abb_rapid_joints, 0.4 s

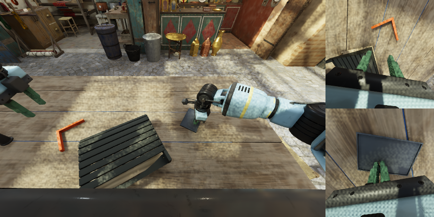R joints 102 35 -93 90 -102 78 154, 535 -186 16, 0 0 -100, 99 -14 0, 6. L joints 151 77 -112 108 -80 98 -56, 434 438 256, 0 0 -100, 100 6 0, 46. Torso joints 398. Base. Head 0 50. Camera 194 0 538, 64 0 -77, 0 -100 0
T_ROB_R: MoveAbsJ [102.1,35.3,-92.7,89.8,-102.4,78.2,154.1], vmax, fine, tool0;
T_ROB_R: g_MoveTo 6.2;
T_ROB_L: MoveAbsJ [151.1,76.7,-112.1,108.3,-79.6,97.9,-55.6], vmax, fine, tool0;
T_ROB_L: g_MoveTo 45.7;
Set_torso [398.3];
Set_base [0.0,0.0,0.0];
Set_head [0.1,50.1];

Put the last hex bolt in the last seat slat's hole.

T_ROB_R: MoveAbsJ [102.1,34.1,-92.6,88.7,-102.4,78.3,154.2], vmax, fine, tool0;
T_ROB_R: g_MoveTo 21.2;
Set_head [0.0,50.1];
